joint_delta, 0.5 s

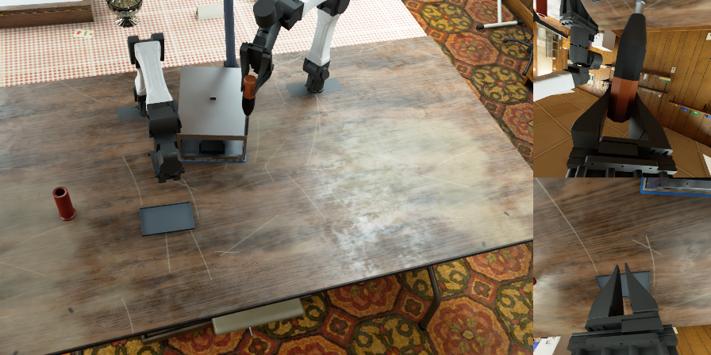R joints 0 24 84 72 90 0, 392 -300 845, -1 -1 -100, 0 100 -1, 11. L joints 57 -4 92 24 110 8, 347 -48 1066, 76 -54 -35, 58 81 0, 34. Camera 1401 -410 2071, -58 25 -78, 29 95 9

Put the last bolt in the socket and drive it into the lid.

L500500500500500500490
